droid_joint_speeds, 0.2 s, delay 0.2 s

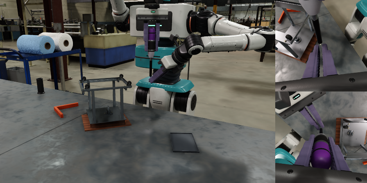R joints 139 -6 -112 89 -38 72 38, 342 91 347, 1 0 -100, 62 -79 0, 32. L joints 61 64 -72 116 -60 63 -66, 347 106 209, -19 -73 -65, -97 24 1, 8. Torso joints 394. Base. Camera 1268 562 459, -83 -48 -29, -50 86 0

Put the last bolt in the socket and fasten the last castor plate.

[0.14, 0.32, -0.08, 0.35, 0.03, -0.05, -0.08, 0.82, 0.22, 0.00, 0.03, 0.02, -0.14, 0.27, 0.10, 0.86, 0.002, 0.000, 0.000, 0.00]
